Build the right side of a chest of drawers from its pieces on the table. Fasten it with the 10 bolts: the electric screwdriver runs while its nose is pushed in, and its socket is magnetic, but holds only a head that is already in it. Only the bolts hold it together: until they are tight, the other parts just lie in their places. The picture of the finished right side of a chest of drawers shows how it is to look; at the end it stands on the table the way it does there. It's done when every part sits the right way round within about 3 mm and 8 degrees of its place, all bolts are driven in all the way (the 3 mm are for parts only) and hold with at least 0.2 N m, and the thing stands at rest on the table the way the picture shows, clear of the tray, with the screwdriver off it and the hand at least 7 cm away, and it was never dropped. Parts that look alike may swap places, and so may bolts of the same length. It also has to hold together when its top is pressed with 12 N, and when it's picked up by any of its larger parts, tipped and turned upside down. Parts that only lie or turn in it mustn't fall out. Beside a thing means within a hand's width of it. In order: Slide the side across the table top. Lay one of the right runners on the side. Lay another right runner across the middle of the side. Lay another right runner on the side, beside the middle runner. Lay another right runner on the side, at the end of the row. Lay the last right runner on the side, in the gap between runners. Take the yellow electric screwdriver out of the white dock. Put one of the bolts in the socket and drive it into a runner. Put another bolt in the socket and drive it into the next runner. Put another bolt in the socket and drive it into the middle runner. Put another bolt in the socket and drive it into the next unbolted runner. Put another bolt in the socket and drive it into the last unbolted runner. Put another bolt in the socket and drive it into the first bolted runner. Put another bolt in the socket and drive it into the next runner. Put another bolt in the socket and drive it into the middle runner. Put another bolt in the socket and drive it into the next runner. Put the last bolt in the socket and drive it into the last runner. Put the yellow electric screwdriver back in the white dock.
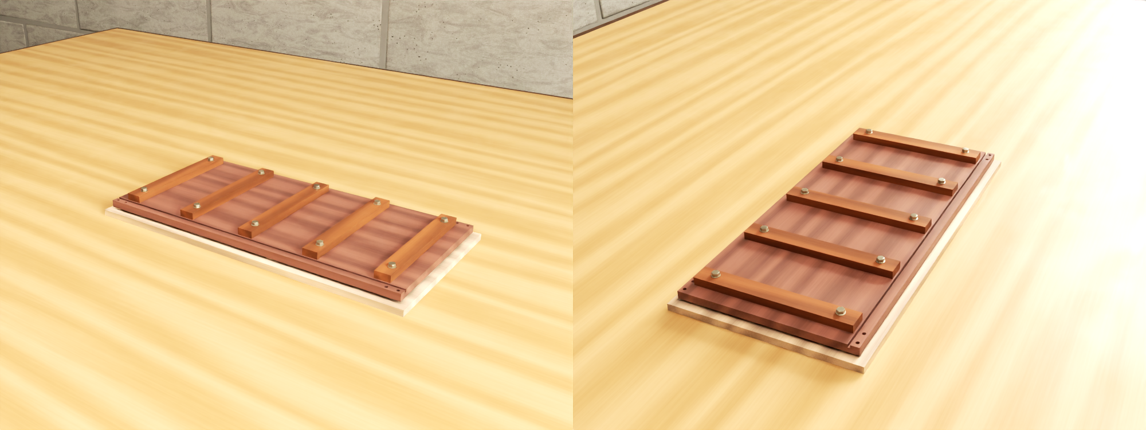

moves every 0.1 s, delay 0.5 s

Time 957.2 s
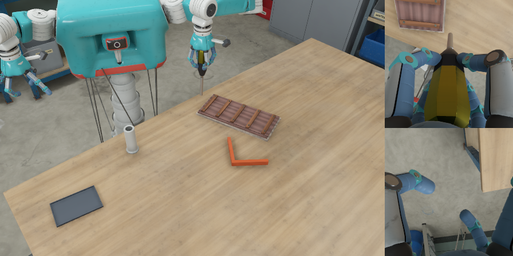C543 R365658463500600500468500405046t500470611i596500609m500529611r404500609e302625491 L511659502499600501534501406027t500522620i521500621m500482620r482500620e557622556

Li463506473r535505472
Li463506473r535505472 B501500500
Li463506473r535505472 B508500500
Li463506473r535505472 B518500500
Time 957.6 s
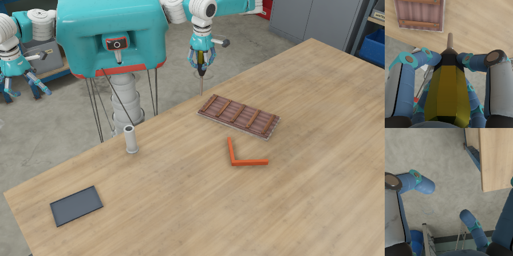C543 R365658462500600500468500405046t500470611i596500609m500529611r404500609e302625491 L510659502500600501534501406027t500522620i521500621m500482620r482500620e557622555

Li463506473r535505472 B522500502
R503500497 L502499499i463506473r535505472 B514500505
R503497501500499500500 L502496505500499500500i463506473r535505472
Li463506473r535505472
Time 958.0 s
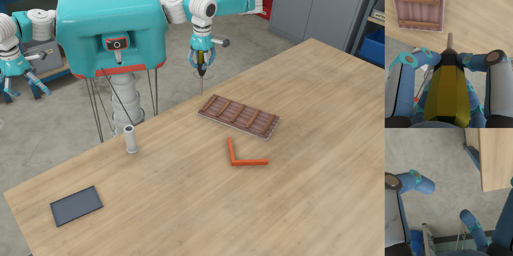C543 R365658462500600500468500405046t500470611i596500609m500529611r404500609e302625491 L510659502500600500534501406027t500522620i521500621m500482620r482500620e557622555

R497498504 L498497501499501500500i463506473r535505472
R497501499500501500500 L498500494i463506473r535505472
R498499501 Li463506473r535505472
Li463506473r535505472
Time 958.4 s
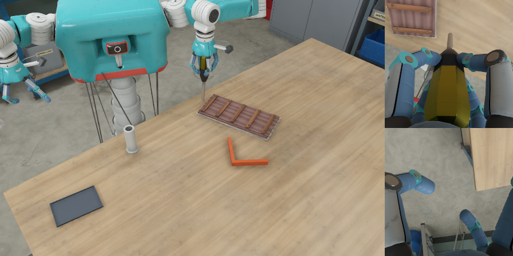C543 R368659454500600501468501405046t500470611i596500609m500529611r404500609e304625484 L513659494499600501534501406027t500522620i521500621m500482620r482500620e558622548

L499496502i463506473r535505472
Li463506473r535505472
Li463506473r535505472
Li463506473r535505472
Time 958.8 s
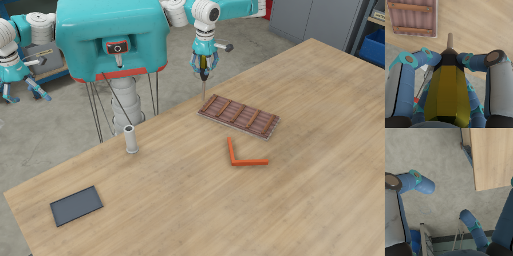C543 R367658455500600500468500405046t500470611i596500609m500529611r404500609e304625483 L512659494499600501534501406027t500522620i521500621m500482620r482500620e558622548

Lt500474483i463506473r535505472 B500500500
L497498500i463506473r535505472
L493498498i463506473r535506472
L486497495i463506473r535506472
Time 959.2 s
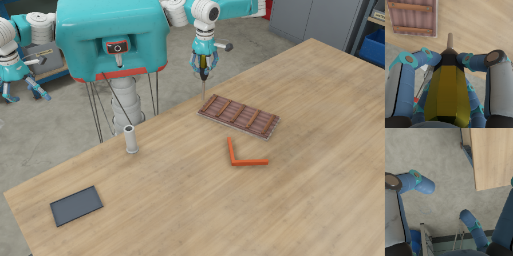C543 R367658455500600500468500405046t500470611i596500609m500529611r404500609e304625484 L512659495499600500534500406027t500522620i521500621m500482620r482500620e558622548

L476497490500501500500i463506473r535506472
L466497486i463506473r535506472
L459497484i463506473r535506472
L456496483499501500500i463506473r535506472
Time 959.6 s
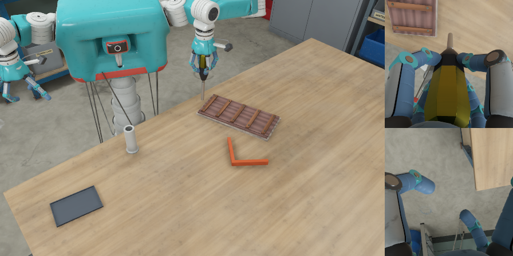C543 R367658455500600500468500405046t500470611i596500609m500529611r404500609e304625484 L512659494499600500534500406027t500521620i521500621m500482620r482500620e558622548

L456496482i463506473r535506472
L456496482499501500500i463506473r535506473
L455496482i463506473r535506473
L455495483500501500500i463506473r535506472
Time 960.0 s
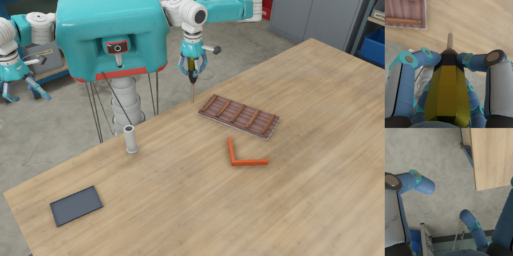C543 R367658455500600500468500405046t500470611i596500609m500529611r404500609e304625484 L500659489499600500533501406027t500521620i521500621m500482620r482500620e554622539

L456495484i463506473r535506472
L456496484499501500500i463506473r535506473
L455497483499501500500i463506473r535506473
L458497484499501500500i463506473r535506473
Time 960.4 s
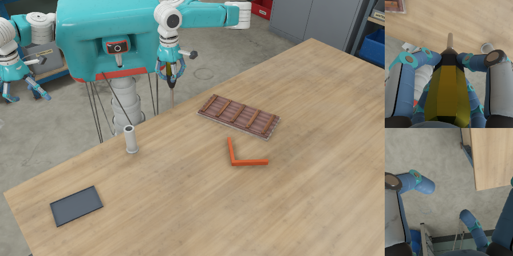C543 R367658455500600500468500405046t500470611i596500609m500529611r404500609e304625484 L481658481499600500532500405027t500521620i521500621m500482620r482500620e541621523

L463497486499501500500i463506473r535506473
L472497490i463506473r535506473
L481497494i463506473r535506473
L490497497i463506473r535506473
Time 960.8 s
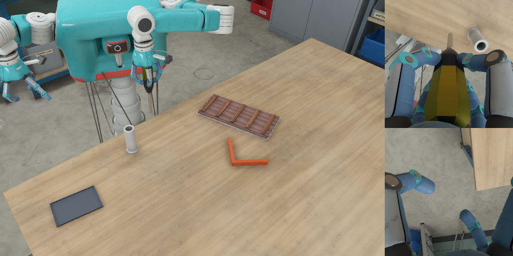C543 R367658455500600500468500405046t500470611i596500609m500529611r404500609e304625484 L462658474500600500530500405027t500521620i521500621m500482620r482500620e525620511

Li463506473r535506473
Li463506473r535506473
Li463506473r535506473
Li463506473r535506473
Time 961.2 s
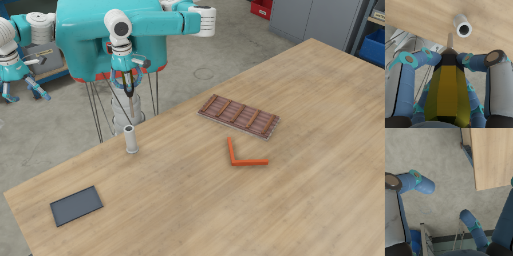C543 R367658455500600500468500405046t500470611i596500609m500529611r404500609e304625484 L449658468500600499529500404026t500521620i521500621m500482620r481500620e510619505

Li463506473r535506473
Li463506473r535506473
Li463506473r535506473
Li463506473r535506473
Li463506473r535506473
Li463506473r535506473
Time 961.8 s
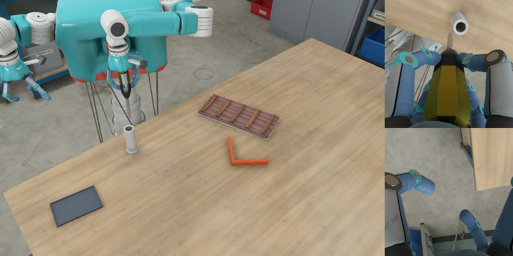C543 R367658455500600500468500405046t500470611i596500609m500529611r404500609e304625484 L446658467500600499529499404026t500521620i521500621m500482620r482500620e507618504

Li463506473r535506473
Li463506473r535506473
Li463506473r535506473
Li463506473r535506473
Li463506473r535506473
Li463506473r535506473
Li463506473r535506473
Li463506473r535506473
Li463506473r535506473
Li463506473r535506473
Li463506473r535506473
Li463506473r535506473
Li463506473r535506473
Li463506473r535506473
Li463506473r535506473
Li463506473r535506473
Li463506473r535506473
Li463506473r535506473
Li463506473r535506473
Li463506473r535506473
Li463506473r535506473
Li463506473r535506473
Li463506473r535506473
Li463506473r535506473
L499497500i463506473r535506473
L499498497500501499500i463506473r535506473
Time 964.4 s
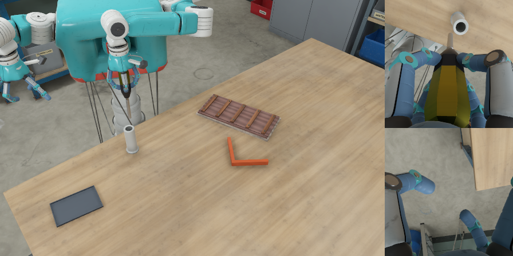C543 R367658455500600500468500405046t500470611i596500609m500529611r404500609e304625484 L446658467500600499529499404026t500521620i521500621m500482620r482500620e507618504

L498499493501501499500i463506473r535506473
L496500486502500499500i463506473r535506473
L496503483i463506473r535506473
L497506487501500499500i463506473r535506473
L499508493i463506473r535506473
L500511498500500499500i463506473r535506473
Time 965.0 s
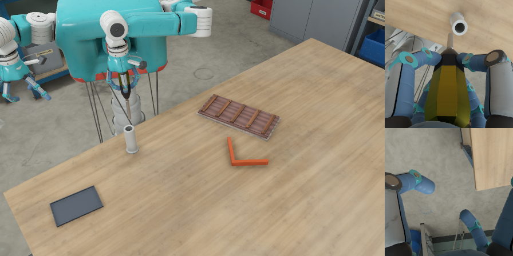C543 R367658455500600500468500405046t500470611i596500609m500529611r404500609e304625484 L446658466500600499528499404026t500521620i521500621m500482620r482500620e507618504

L501514501i463506473r535506473
R500499501 L501515501i463506473r535506473
L501515501i463506473r535506473
L500518502i463506473r535506473
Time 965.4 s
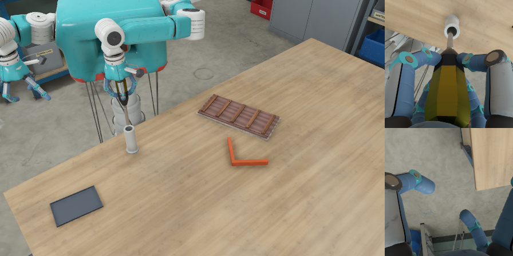C543 R367658455500600500468500405046t500470611i596500609m500529611r404500609e304625484 L445661460501600502529502404026t500521620i521500621m500482620r481500620e501620502

L499521501i463506473r535506473
L499523500i463506473r535506473
L499523501i463506473r535506473
L499523502i463506473r535506473
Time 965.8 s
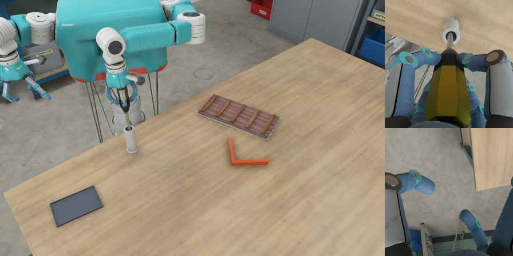C543 R367658455500600500468500405046t500470611i596500609m500529611r404500609e304625484 L445667459502600502529501404026t500521620i521500621m500482620r481500620e501623502

L500520502i463506473r535506473
L500513501i463506473r535506473
L500507501i463506473r535506473
Li463506473r535506473
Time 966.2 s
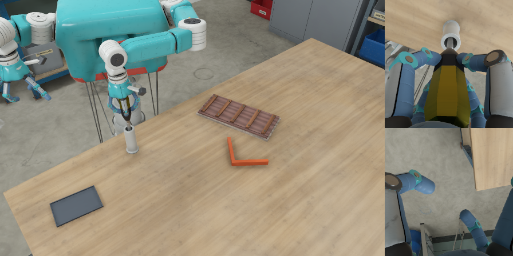C543 R367658455500600500468500405046t500470611i596500609m500529611r404500609e304625484 L445678459502600502529501404026t500521620i521500621m500482620r481500620e502628501

Li463506473r535506473
Li463506473r535506473
Li463506473r535506473
Li463506473r535506473
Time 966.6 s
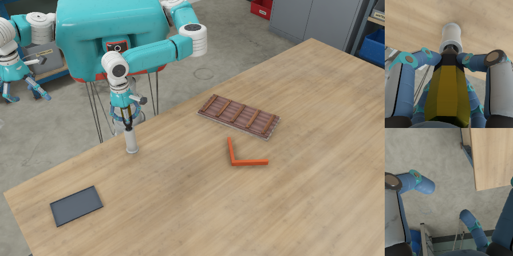C543 R367658455500600500468500405046t500470611i596500609m500529611r404500609e304625484 L445686460502600502529501404026t500521620i521500621m500482620r481500620e503633500

Li463506473r535506473
L500499501i463506473r535506473
L500501500i463506473r535506473
L499503501i463506473r535506473
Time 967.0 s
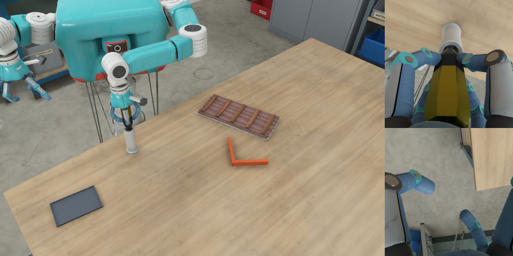C543 R367658455500600500468500405046t500470611i596500609m500529611r404500609e304625484 L445687460502600502529501404026t500521620i521500621m500482620r481500620e503634500

L499503501i463506473r535506473
L500502501i463506473r535506473
L500502500i463506473r535506473
L499502500i463506473r535506473
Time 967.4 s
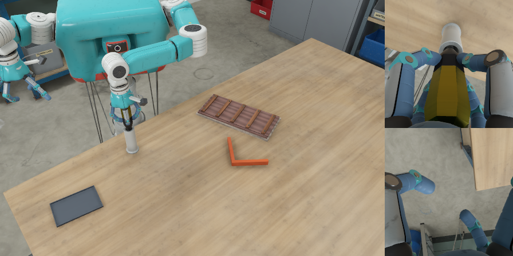C543 R367658455500600500468500405046t500470611i596500609m500529611r404500609e304625484 L445687460502600502529501404026t500521620i521500621m500482620r482500620e503634500

L499502501i463506473r535506473
L500497501i463506473r535506473
L500497501t500474484i463506473r535506473
Li463506473r535506473
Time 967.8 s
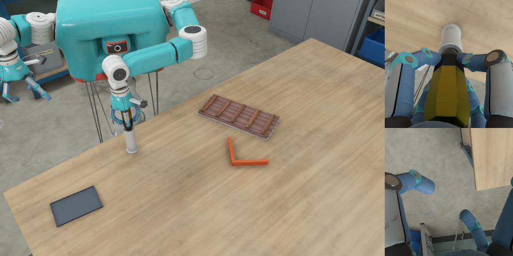C543 R367658455500600500468500405046t500470611i596500609m500529611r404500609e304625484 L445689460502600502529501404026t500521620i521500621m500482620r481500620e503635500

Li463506473r535506473
Li463506473r535506473
Li463506473r535506473
Lt500474483i463506473r535506473
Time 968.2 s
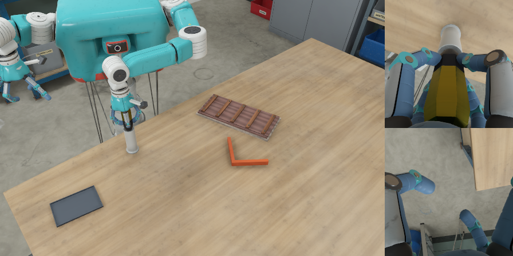C543 R367658455500600500468500405046t500470611i596500609m500529611r404500609e304625484 L445690459502600502529501404026t500521620i521500621m500482620r481500620e503635500

Li463506473r535506473
Li463506473r535506473
L500499501t500482490i473503484m500523486r526503484
Lt500496499i493501498m500506498r507501498
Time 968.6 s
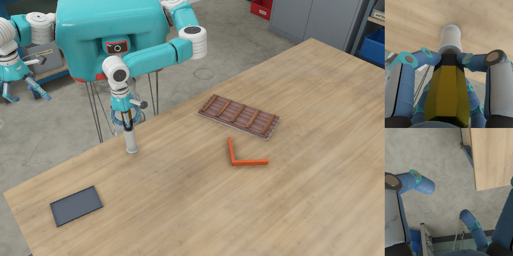C543 R367658455500600500468500405046t500470611i596500609m500529611r404500609e304625484 L445690459502600502529501404026t500521620i521500621m500482620r481500620e503635500

Lt500501500i501500500m500499500r499500500
L500499501t500502500i502500500m500498500r498500500
Lt500503500i502500500m500497500r498500500
hold
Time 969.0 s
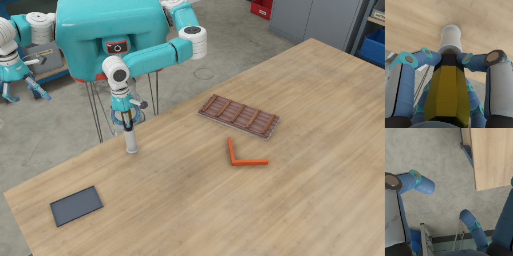C543 R367658455500600500468500405046t500470611i596500609m500529611r404500609e304625484 L445690459502600502529501404026t500521620i521500621m500482620r481500620e503635500

Lt500501500i501500500r499500500
Lt500499500
Lt500503500i507500500m500493500r492500500
Lt500511502i513500501m500485502r485500502
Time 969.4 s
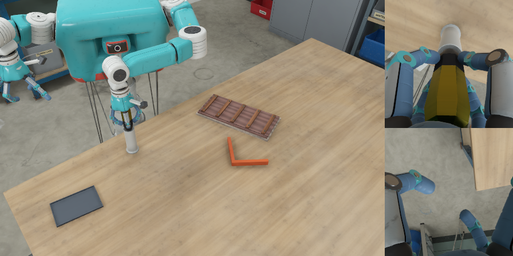C543 R367658455500600500468500405046t500470611i596500609m500529611r404500609e304625484 L445690459502600502529501404031t500524621i524500622m500480621r479500621e503635500

Lt500512502i513500501m500485502r485500502
Lt500510502
Lm500494501r494500501
Li503500500m500497500
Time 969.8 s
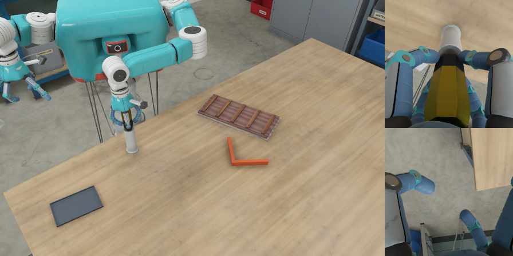C543 R367658455500600500468500405046t500470611i596500609m500529611r404500609e304625484 L445690459502600502529501404035t500525621i525500622m500477621r478500621e503636500

L500497501r498500500
L500492501t500501500
L500485501
L501477501
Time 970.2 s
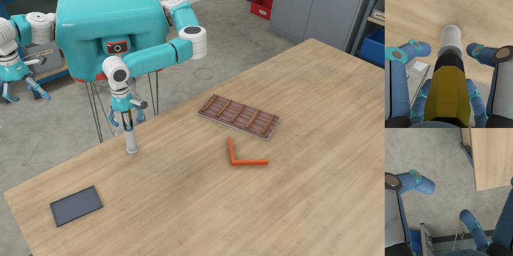C543 R367658455500600500468500405046t500470611i596500609m500529611r404500609e304625484 L445690459502600502529501404062t500538623i538500623m500463623r463500623e503636500

L501470501
L500465501
L499463502
L499462501499500501500
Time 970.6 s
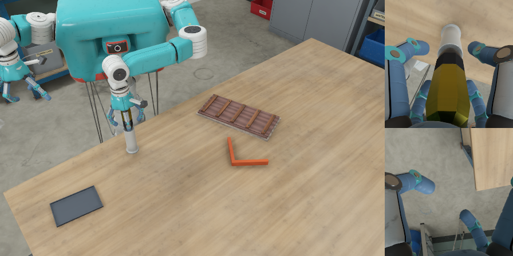C543 R367658455500600500468500405046t500470611i596500609m500529611r404500609e304625484 L445688459502600502529501404065t500539623i540500623m500461623r461500623e503635500

L500464501498500502500
L500470501
L499479501499500501500
L499489501
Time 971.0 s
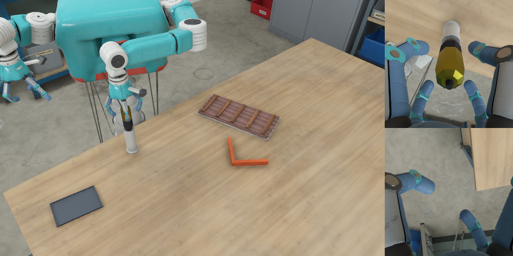C543 R367658455500600500468500405046t500470611i596500609m500529611r404500609e304625484 L445676460502600502529501404066t500540623i540500623m500461623r460500623e503629501

hold
hold
hold
hold
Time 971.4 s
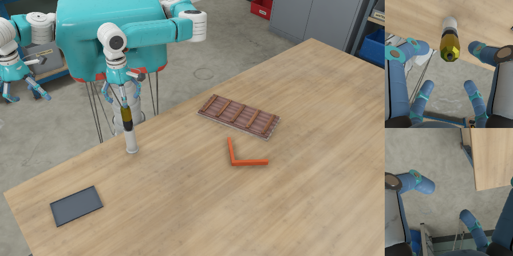C543 R367658455500600500468500405046t500470611i596500609m500529611r404500609e304625484 L445663460500600500529500404066t500540623i540500623m500461623r460500623e502621502

hold
hold
hold
hold
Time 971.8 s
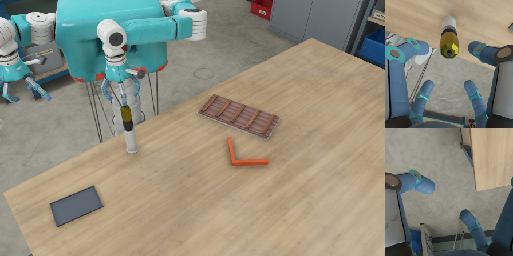C543 R367658455500600500468500405046t500470611i596500609m500529611r404500609e304625484 L445661460500600500529500404066t500540623i540500623m500461623r460500623e502620503

hold
hold
hold
hold
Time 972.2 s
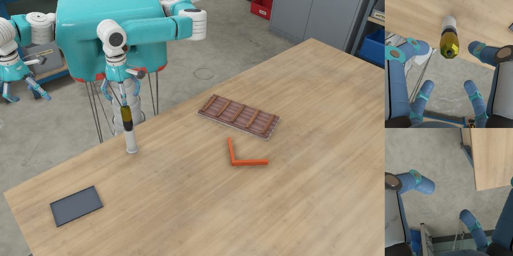C543 R367658455500600500468500405046t500470611i596500609m500529611r404500609e304625484 L445661460500600500529500404066t500540623i540500623m500461623r460500623e502620503

done
